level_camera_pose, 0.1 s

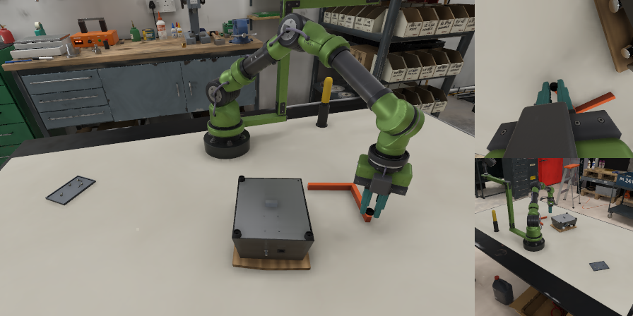R 282 431 422, 1 100 -1, -89 1 46, 16. Camera 505, -2 56 83, 100 4 0
R571608356501600499411501546016

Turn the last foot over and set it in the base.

R567605358500600500405500531012
